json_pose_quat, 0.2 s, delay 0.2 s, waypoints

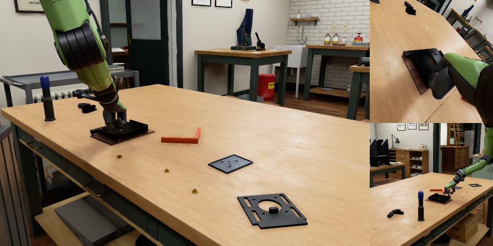R 356 -309 37, 1 0 -100, 95 -32 0, 0, tips 21 44 80, 18 46 124, 6 44 74, -10 40 66. Base. Camera -723 -387 389, 94 -16 -29, -17 -99 -1
{"arm": {"position": [0.356, -0.309, 0.037], "rotation": [0.000, 0.813, 0.582, 0.003], "gripper": 0.000, "thumb": [0.021, 0.044, 0.080], "index": [0.018, 0.046, 0.124], "middle": [0.006, 0.044, 0.074], "ring": [-0.010, 0.040, 0.066]}, "base": [0.000, 0.000, 0.000]}

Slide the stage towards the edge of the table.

{"arm": {"position": [0.355, -0.302, 0.037], "rotation": [0.001, 0.815, 0.579, 0.003], "thumb": [0.021, 0.045, 0.080], "index": [0.018, 0.043, 0.122], "ring": [-0.010, 0.040, 0.067]}, "base": [0.000, 0.000, 0.001]}
